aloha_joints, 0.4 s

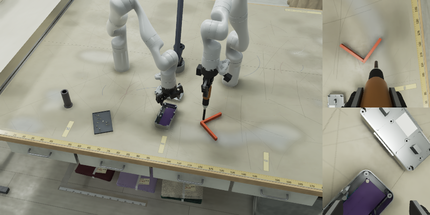R joints 30 44 -24 91 10 54 -17, 366 31 85, -18 2 -98, -60 79 13, 85. L joints 30 18 22 87 -7 76 -87, 481 220 301, 0 0 -100, 98 -19 0, 36. Camera 1592 258 1328, -68 -15 -72, -21 98 -1
[0.528, 0.319, 0.382, 1.514, -0.121, 1.329, -1.514, 0.42, 0.518, 0.766, -0.423, 1.595, 0.173, 0.940, -0.299, 1.00]

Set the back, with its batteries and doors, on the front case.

[0.530, 0.318, 0.382, 1.513, -0.118, 1.328, -1.516, 0.01, 0.680, 0.645, -0.496, 1.818, 0.358, 0.791, -0.169, 1.00]
